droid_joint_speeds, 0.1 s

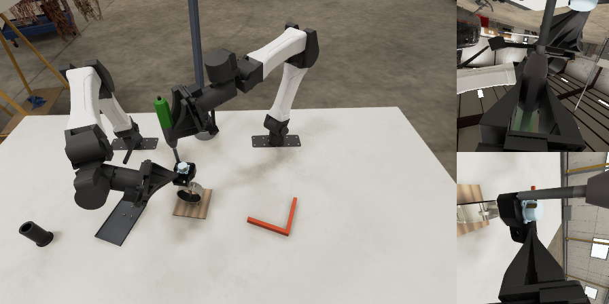R joints 17 19 86 52 30 25, 372 -38 200, -8 88 -46, -5 46 89, 1. L joints 48 -17 114 4 78 -2, 319 -34 301, 50 -85 -18, 86 50 0, 30. Camera 752 130 717, -66 -3 -75, 0 100 -3

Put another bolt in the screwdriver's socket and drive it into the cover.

[0.00, 0.00, 0.00, 0.00, 0.00, 0.00, 0.99, 0.00, -0.03, 0.05, -0.05, 0.00, 0.00, 0.73]
